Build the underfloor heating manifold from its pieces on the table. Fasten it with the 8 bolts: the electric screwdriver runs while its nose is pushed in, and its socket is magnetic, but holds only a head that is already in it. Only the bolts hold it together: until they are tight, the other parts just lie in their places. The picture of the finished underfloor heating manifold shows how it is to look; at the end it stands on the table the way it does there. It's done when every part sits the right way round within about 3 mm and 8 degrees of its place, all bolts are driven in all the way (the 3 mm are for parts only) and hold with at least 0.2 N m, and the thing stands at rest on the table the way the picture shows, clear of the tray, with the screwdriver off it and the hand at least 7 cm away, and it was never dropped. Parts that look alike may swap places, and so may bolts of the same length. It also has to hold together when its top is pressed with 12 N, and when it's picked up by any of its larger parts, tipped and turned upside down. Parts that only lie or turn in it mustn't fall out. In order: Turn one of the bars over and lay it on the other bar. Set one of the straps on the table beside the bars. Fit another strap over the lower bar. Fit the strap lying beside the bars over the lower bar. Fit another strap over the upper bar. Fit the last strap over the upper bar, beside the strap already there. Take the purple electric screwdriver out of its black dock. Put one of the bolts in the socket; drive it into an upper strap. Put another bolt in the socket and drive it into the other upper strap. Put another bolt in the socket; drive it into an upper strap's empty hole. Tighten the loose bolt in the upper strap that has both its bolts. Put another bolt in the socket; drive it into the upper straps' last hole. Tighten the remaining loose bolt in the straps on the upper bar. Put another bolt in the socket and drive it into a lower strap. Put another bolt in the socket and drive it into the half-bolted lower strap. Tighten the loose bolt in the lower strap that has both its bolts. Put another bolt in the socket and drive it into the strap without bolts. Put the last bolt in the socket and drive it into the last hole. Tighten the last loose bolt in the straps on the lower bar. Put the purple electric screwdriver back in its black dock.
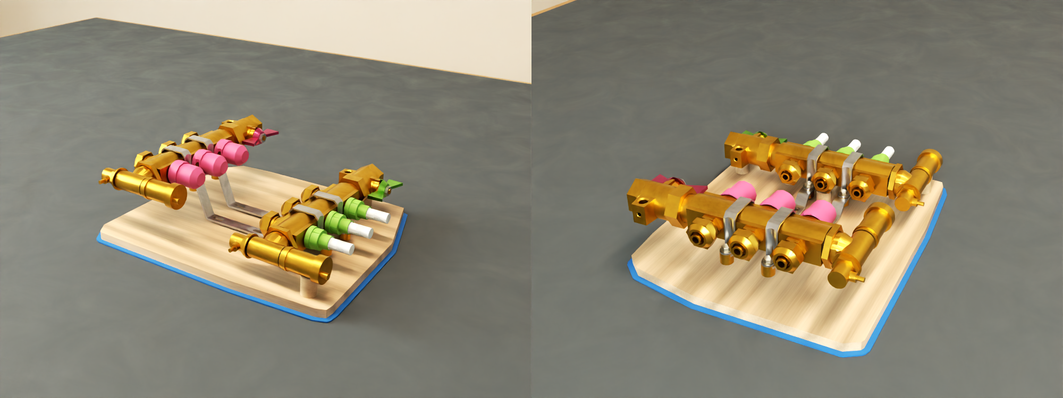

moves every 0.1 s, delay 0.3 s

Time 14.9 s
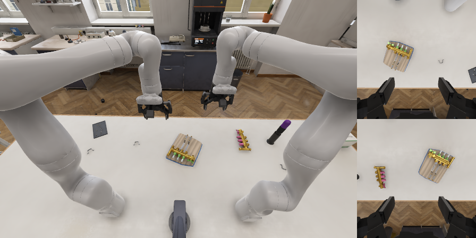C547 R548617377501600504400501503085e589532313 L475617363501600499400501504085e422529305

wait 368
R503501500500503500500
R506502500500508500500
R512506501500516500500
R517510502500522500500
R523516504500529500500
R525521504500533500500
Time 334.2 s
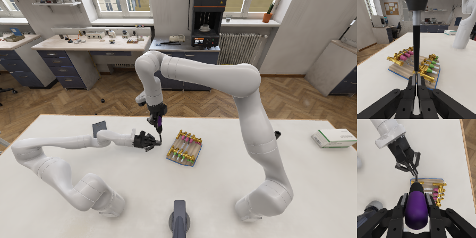C547 R471635370503600497542502591035e547553342 L471683371597524506506501400002e324642335

R500501499
R501501499
R501501500
R501501502
hold
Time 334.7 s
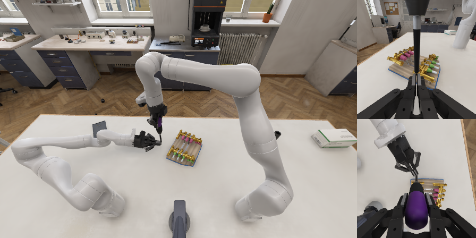C547 R471636370503600497542502591035e547553342 L471683371597524506506501400002e324642335

R500501501
R498498500
hold
R500500500
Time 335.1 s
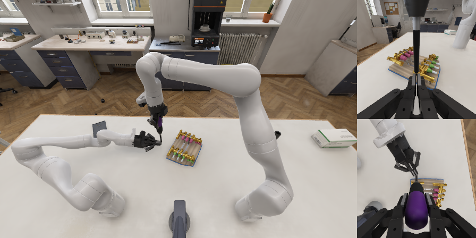C547 R472636371503600497542502591035e547553342 L471683371597524505505501400002e324642335

L500500500
hold
hold
hold
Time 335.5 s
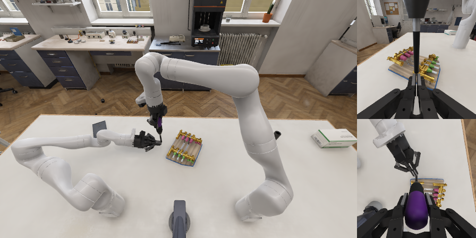C547 R471636371503600497542502591035e546553342 L471683371597524506506501400002e324642335

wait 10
L500500500500500500514
hold
hold
L498501500500500500490
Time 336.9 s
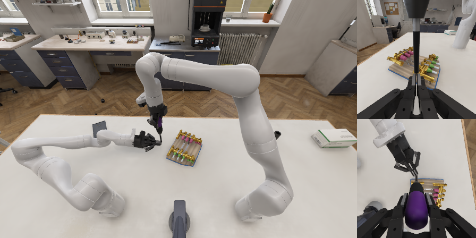C547 R472636371503600496542502591035e547553342 L471683371597524506506501400002e324642335

L495501500
R500496499 L487500501498499501500
R501494499 L479499501494498502500
R504490502 L471499503488496503500
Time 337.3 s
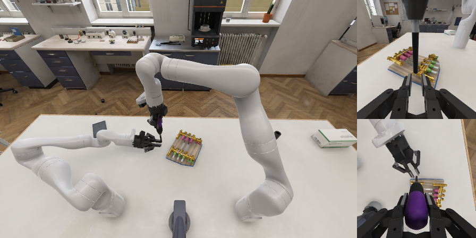C547 R472636371503600497542502591035e547553342 L470683371597524506506501400020e324642335

R509488506 L466500504481494504500
R519487512 L464500507474491505500
R527489515500501500500 L464499508469489506500
R534492518 L467498507467488507500
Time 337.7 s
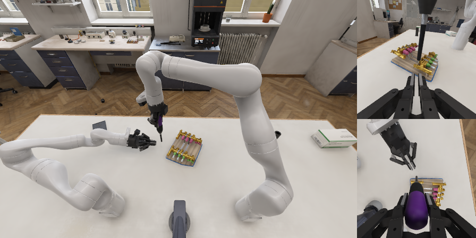C547 R473634371503600497542501591035e547552341 L461683372596528507510488401007e321636329

R538497521 L468499508467486508500
R541501523 L470500509468485508500
R542504524500501500500 L469501510469484508500
R541508523 L469501510470483507500
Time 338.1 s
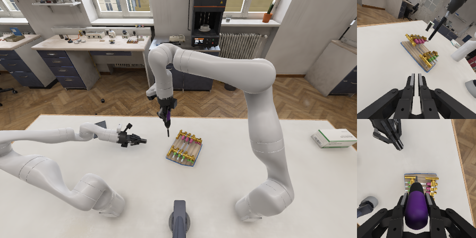C547 R485630378503600497543501590035e555549341 L445682375591541507529448420007e321613324

R540511523500501499500 L469500509470482507500
R534514519 L470501508471481508500
R527515515500501500500 L471501508472481508500
R517513510e513502506 L473502508474480507500e531464512
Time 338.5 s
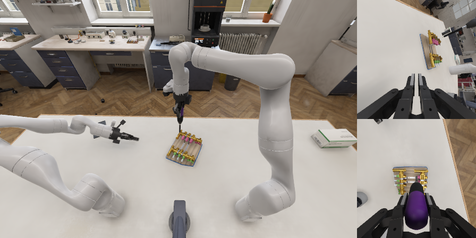C547 R503633388503600497544501590035e567546342 L432682379584554507552424461007e330590325

R510510506 L475503508476480507500
R505506502 L477503508478480507500
R503503502 L477502508478480507500
L476501508479480507500
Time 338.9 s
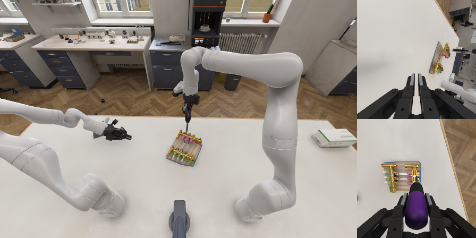C547 R513639394503600497545502590035e574547344 L420683382575565506565424510007e342572329

L476502508480479507500
L476502508481479507500
L477502507482479507500
L477502507483479507500
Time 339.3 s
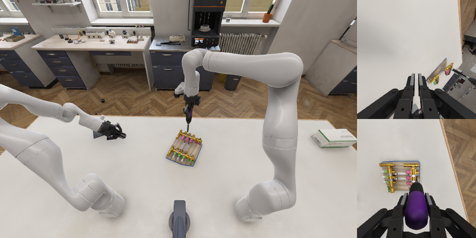C547 R514641394503600497545501590035e575547345 L409683386567574506562441552007e353563333

L478502506483478507500
L479502507484478507500
L479502507485478507500
L479502507486477507500
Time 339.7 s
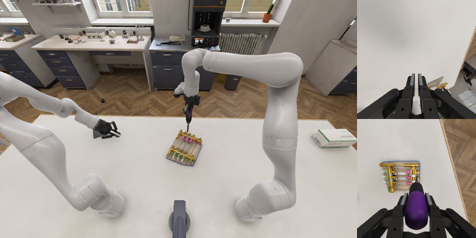C547 R514641394503600497544501590035e575547345 L400684389557582505544465582007e363558338

L478502507487477507500
L479502507487477506500
L477502508487475507500e524499518
L476502508486472508500e535499524
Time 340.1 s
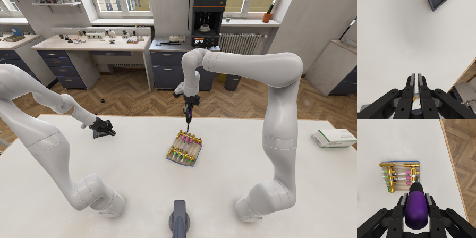C547 R514641394503600497544501590035e575547345 L390685392547588504515488598007e371555342

L474503508487470508500e539502528
L473503508488469509500e539506529
L473504508488469509500e538511530
L474503509489468509500e539516532
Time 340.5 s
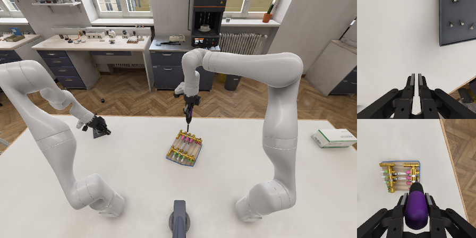C547 R514641394503600497544501590035e575547345 L380686396537593503475507597007e381554349

L473505509490467509500e538522534
L473506511492466509500e537527534
L472507510493466509500e535533535
L473508509494467509500e533538534
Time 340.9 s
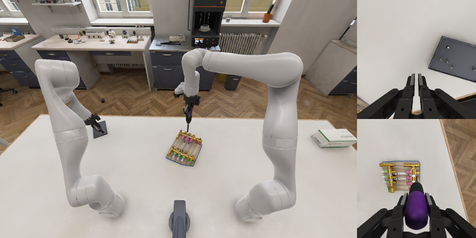C547 R514641394503600497544501590035e575547345 L368687400524597501432516572007e398559362

L475509508495468509500e528538529
L478511507497471509500
L480511506498476507500
L485509504499483505500
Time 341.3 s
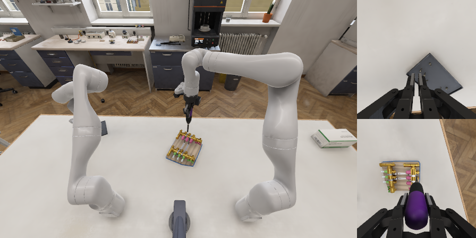C547 R514641394503600497544501590035e575547345 L357690404510599500405510528007e412572376

L492507502499490503500
L497503501
L499501500500499500500
hold
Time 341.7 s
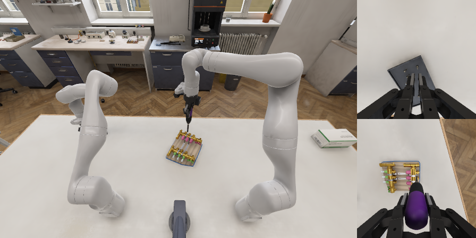C547 R514641394503600497544501590035e575547345 L349694407501600499400501497007e417582382

hold
hold
hold
hold
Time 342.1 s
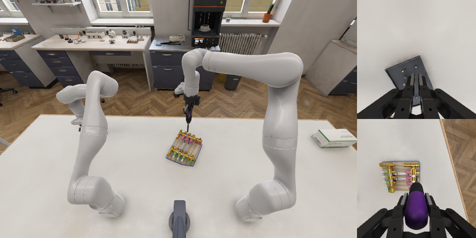C547 R514641394503600497544501590035e575547345 L349694407501600499400501495007e417583383

hold
hold
hold
hold
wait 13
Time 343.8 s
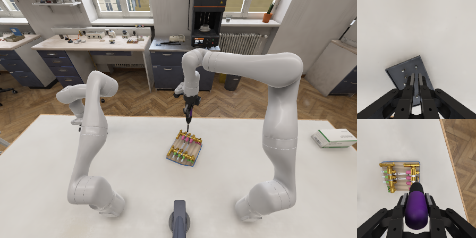C547 R514641394503600497544501590035e575547345 L349694407501600499400501495007e417583383

hold
hold
hold
hold
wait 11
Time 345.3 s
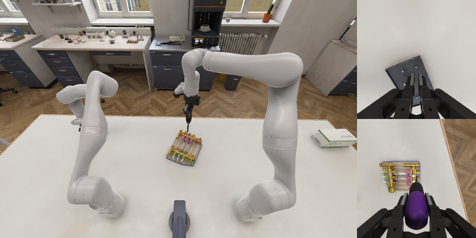C547 R514641394503600497544501590035e575547345 L349694407501600499400501495007e417583383

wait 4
R500500500
R501502500
R501505500
R502509501
R501510502
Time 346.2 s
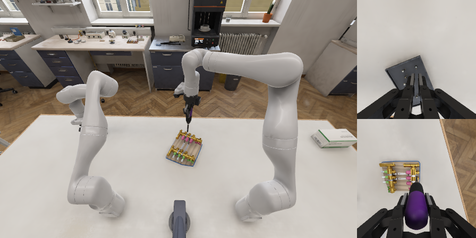C547 R514641394503600497544501590035e575547345 L349694407501600499400501495007e417583383

R501511502
R500509500
R499507500
R499504500
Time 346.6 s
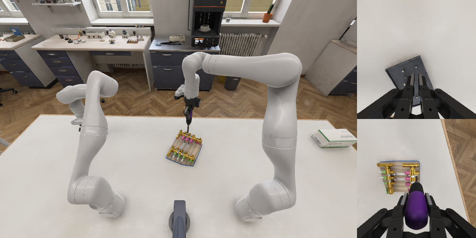C547 R515645395503600497544501590035e575548346 L349694407501600499400501495007e417583383

R500504500
R501503500
R501501500
R500500500
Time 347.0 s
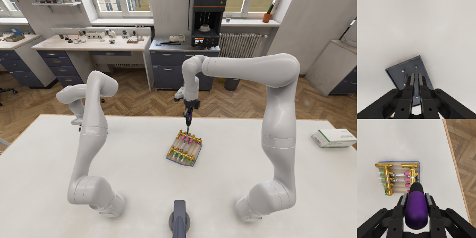C547 R514648395503600497544501590035e575549347 L349694407501600499400501495007e417583383

hold
hold
hold
hold
hold
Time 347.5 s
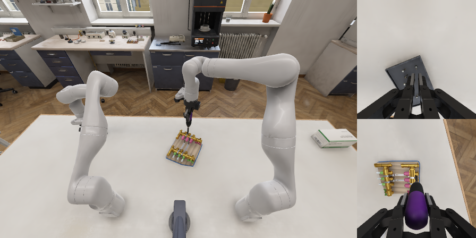C547 R515649395503600497544501590035e575549347 L349694407501600499400501495007e417583383

hold
hold
R500500500
R500501500
R500502499
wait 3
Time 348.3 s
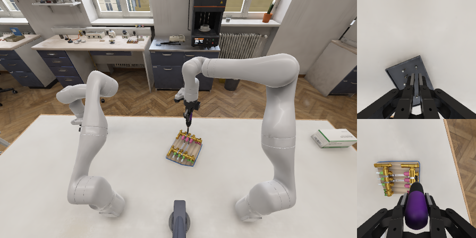C547 R515650395503600497544501590035e575549347 L349694407501600499400501495007e417583383

hold
hold
hold
hold
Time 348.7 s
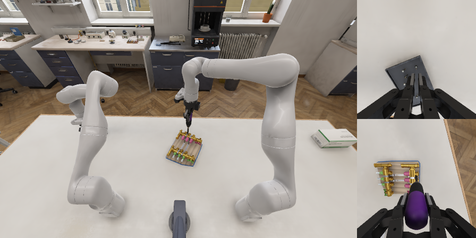C547 R515650395503600497544501590035e575549347 L349694407501600499400501495007e417583383

hold
R500501500
R501502500
R501504499
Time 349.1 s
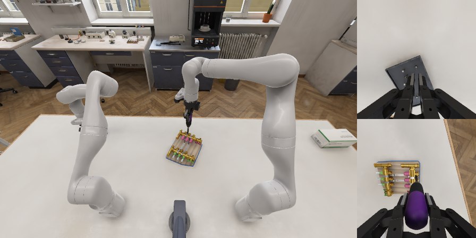C547 R515650395503600497544501590035e575549347 L349694407501600499400501495007e417583383

R501505499
hold
hold
R501504499
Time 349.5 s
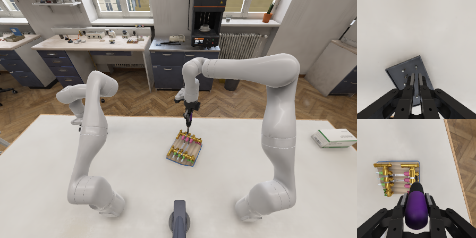C547 R515651395503600497544501590035e575549347 L349694407501600499400501495007e417583383

hold
hold
R501504500
hold
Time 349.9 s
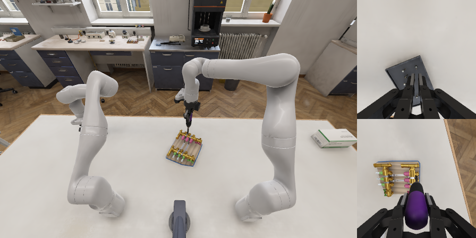C547 R515651395503600498544501590035e575549347 L349694407501600499400501495007e417583383

hold
hold
hold
R501504500
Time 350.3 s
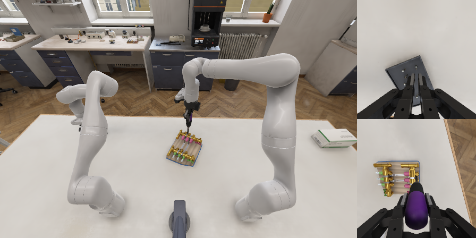C547 R515651395503600497544501590035e575549347 L349694407501600499400501495007e417583383

hold
hold
hold
R501503500
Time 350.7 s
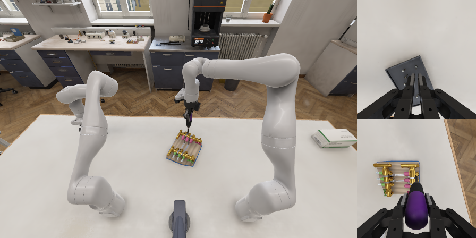C547 R515651395503600497544501590035e575549347 L349694407501600499400501495007e417583383

R500501500
R500500500
R500500500
R500500500
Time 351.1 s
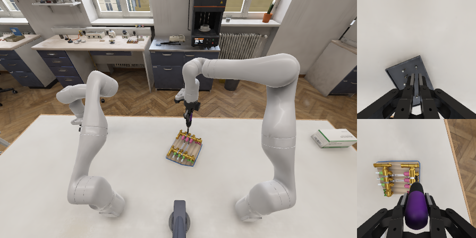C547 R515651395503600497544501590035e575549347 L349694407501600499400501495007e417583383

hold
hold
hold
hold
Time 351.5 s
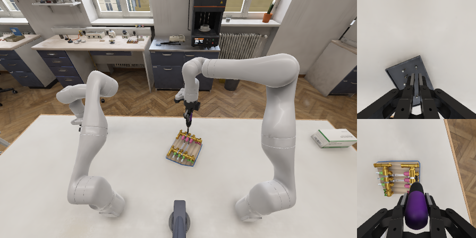C547 R515650395503600497544501590035e575549347 L349694407501600499400501495007e417583383

hold
hold
hold
hold
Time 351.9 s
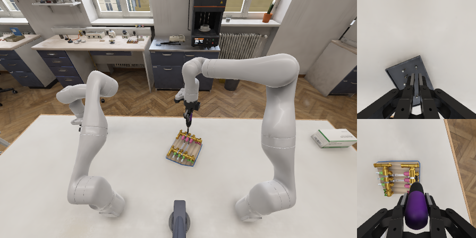C547 R515650395503600497544501590035e575549347 L349694407501600499400501495007e417583383

hold
hold
hold
hold
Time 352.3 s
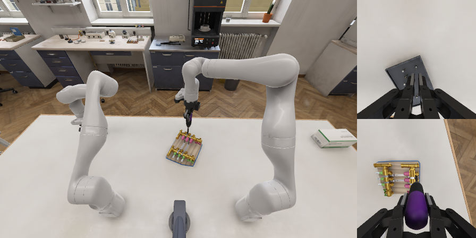C547 R515650395503600497544501590035e575549347 L349694407501600499400501495007e417583383

hold
hold
hold
hold
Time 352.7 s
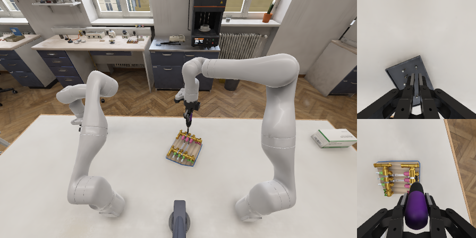C547 R515650395503600497544501590035e575549347 L349694407501600499400501495007e417583383

hold
hold
hold
hold
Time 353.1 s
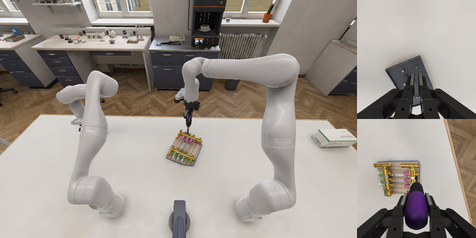C547 R515650395503600497544501590035e575549347 L349694407501600499400501495007e417583383

hold
hold
hold
hold
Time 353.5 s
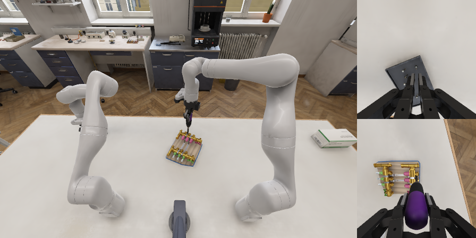C547 R515650395503600497544501590035e575549347 L349694407501600499400501495007e417583383

hold
hold
hold
hold
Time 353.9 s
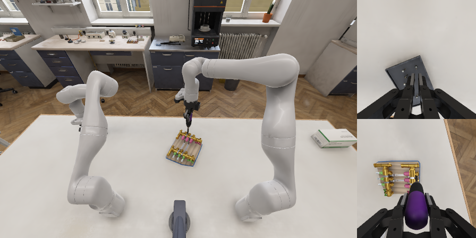C547 R515650395503600497544501590035e575549347 L349694407501600499400501495007e417583383

hold
hold
hold
hold
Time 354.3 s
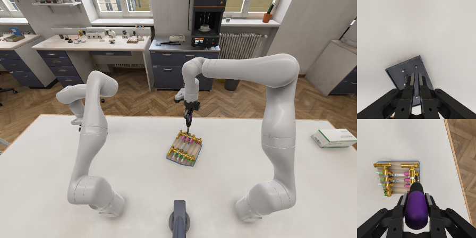C547 R515650395503600497544501590035e575549347 L349694407501600499400501495007e417583383

hold
hold
hold
hold
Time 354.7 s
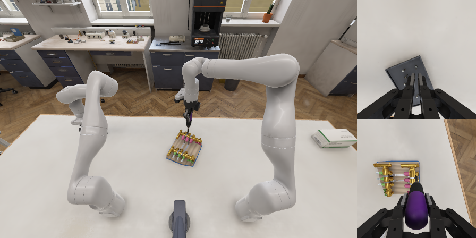C547 R515650395503600497544501590035e575549347 L349694407501600499400501495007e417583383

hold
hold
hold
hold
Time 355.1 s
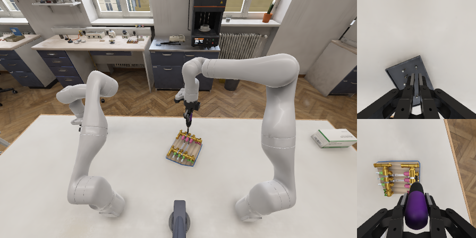C547 R515650395503600497544501590035e575549347 L349694407501600499400501495007e417583383

hold
hold
hold
hold
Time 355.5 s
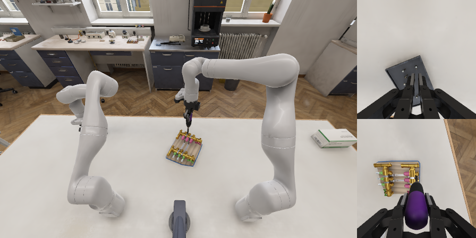C547 R515650395503600497544501590035e575549347 L349694407501600499400501495007e417583383

hold
hold
hold
hold
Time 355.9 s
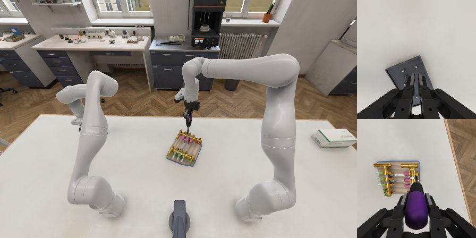C547 R515650395503600497544501590035e575549347 L349694407501600499400501495007e417583383

hold
hold
hold
hold
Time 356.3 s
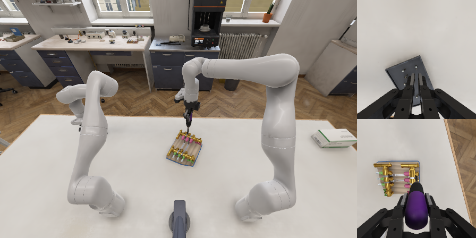C547 R515650395503600497544501590035e575549347 L349694407501600499400501495007e417583383

hold
hold
hold
hold
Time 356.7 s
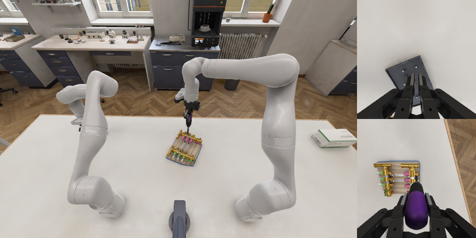C547 R515650395503600497544501590035e575549347 L349694407501600499400501495007e417583383

hold
hold
hold
hold
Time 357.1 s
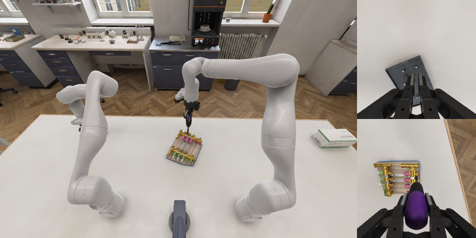C547 R515650395503600497544501590035e575549347 L349694407501600499400501495007e417583383

hold
hold
hold
hold
